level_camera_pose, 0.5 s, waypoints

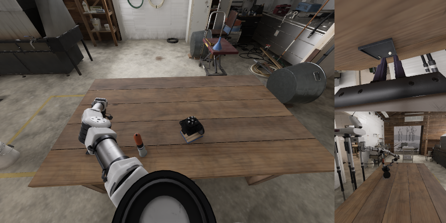R -428 669 367, -7 67 -74, 99 -2 -11, 18. Base. Camera 1472, 0 75 67, 100 0 0
R393667342493567426599498489018 B500500500

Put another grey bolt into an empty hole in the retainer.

R392672334498567426599490489014
